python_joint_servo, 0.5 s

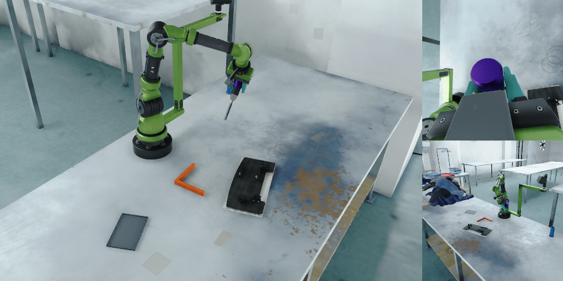R joints 17 8 51 101 -4 91 -102, 251 264 272, -28 38 -88, 95 26 -18, 42. Camera 996 -1009 1005, -47 68 -56, 81 58 3
arm.servo_j([0.298, 0.132, 0.899, 1.762, -0.069, 1.591, -1.776])
arm.gripper.move(0.042)

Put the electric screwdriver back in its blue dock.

arm.servo_j([0.130, 0.190, 0.997, 1.789, 0.166, 1.361, -1.670])
arm.gripper.move(0.032)
